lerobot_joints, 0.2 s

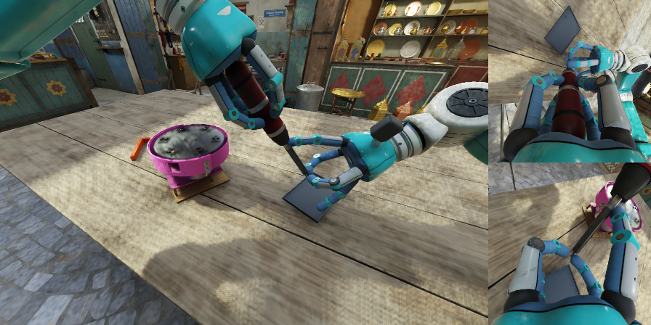R joints 28 35 -34 99 93 -67 41, 397 -74 122, -10 84 -53, 98 0 -18, 8, tips 0 -10 111, 76 0 122, 0 11 111, -75 0 122. L joints 54 34 -45 117 -108 77 42, 391 10 241, 8 -60 -80, 78 -47 42, 23, tips 0 18 122, 19 0 122, 0 -18 122, -16 0 122. Torso joints 474. Base. Head 7 37. Camera 163 11 322, 80 10 -60, 13 -99 0
{"right_j1.pos": 27.7, "right_j2.pos": 34.5, "right_j3.pos": -34.2, "right_j4.pos": 99.1, "right_j5.pos": 93.0, "right_j6.pos": -66.9, "right_j7.pos": 41.2, "right_grip.pos": 6, "right_thumb_x.pos": 0.0, "right_thumb_y.pos": -9.7, "right_thumb_z.pos": 111.1, "right_index_x.pos": 75.7, "right_index_y.pos": 0.0, "right_index_z.pos": 121.9, "right_middle_x.pos": 0.0, "right_middle_y.pos": 11.2, "right_middle_z.pos": 111.3, "right_ring_x.pos": -75.5, "right_ring_y.pos": 0.0, "right_ring_z.pos": 121.8, "left_j1.pos": 54.3, "left_j2.pos": 34.0, "left_j3.pos": -44.8, "left_j4.pos": 117.1, "left_j5.pos": -107.6, "left_j6.pos": 77.3, "left_j7.pos": 42.1, "left_grip.pos": 18, "left_thumb_x.pos": 0.0, "left_thumb_y.pos": 18.4, "left_thumb_z.pos": 122.0, "left_index_x.pos": 19.4, "left_index_y.pos": 0.0, "left_index_z.pos": 122.4, "left_middle_x.pos": 0.0, "left_middle_y.pos": -17.7, "left_middle_z.pos": 121.9, "left_ring_x.pos": -16.0, "left_ring_y.pos": 0.0, "left_ring_z.pos": 122.3, "t1.pos": 473.8, "forward.pos": 0.0, "left.pos": 0.0, "turn_left.pos": 0.0, "pan.pos": 7.2, "tilt.pos": 36.7}

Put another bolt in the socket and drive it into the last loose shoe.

{"right_j1.pos": 27.6, "right_j2.pos": 34.9, "right_j3.pos": -33.9, "right_j4.pos": 99.2, "right_j5.pos": 93.4, "right_j6.pos": -67.1, "right_j7.pos": 41.0, "right_grip.pos": 6, "right_thumb_x.pos": 0.0, "right_thumb_y.pos": -9.3, "right_thumb_z.pos": 111.1, "right_index_x.pos": 75.6, "right_index_y.pos": 0.0, "right_index_z.pos": 121.9, "right_middle_x.pos": 0.0, "right_middle_y.pos": 11.0, "right_middle_z.pos": 111.3, "right_ring_x.pos": -76.0, "right_ring_y.pos": 0.0, "right_ring_z.pos": 122.0, "left_j1.pos": 54.3, "left_j2.pos": 34.0, "left_j3.pos": -44.8, "left_j4.pos": 117.1, "left_j5.pos": -107.7, "left_j6.pos": 77.2, "left_j7.pos": 42.2, "left_grip.pos": 6, "left_thumb_x.pos": 1.0, "left_thumb_y.pos": -6.4, "left_thumb_z.pos": 106.0, "left_index_x.pos": -16.6, "left_index_y.pos": 3.0, "left_index_z.pos": 96.4, "left_middle_x.pos": 5.0, "left_middle_y.pos": 14.3, "left_middle_z.pos": 99.9, "left_ring_x.pos": 15.0, "left_ring_y.pos": 3.0, "left_ring_z.pos": 100.2, "t1.pos": 473.9, "forward.pos": -0.1, "left.pos": 0.0, "turn_left.pos": 0.0, "pan.pos": 7.1, "tilt.pos": 36.7}
